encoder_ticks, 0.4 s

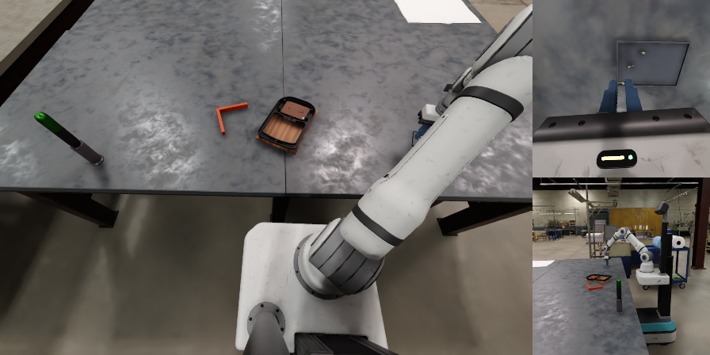R joints 41 43 89 0 48 152, 516 -396 45, 0 -1 -100, -23 -97 1, 12. Torso joints 405. Base. Camera -12 153 658, 48 2 -88, 4 -100 0
2515,2534,3055,2044,2596,3782,12,405,0,0,2048

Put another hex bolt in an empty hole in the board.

2422,2483,3130,2047,2574,3705,9,405,0,0,2048
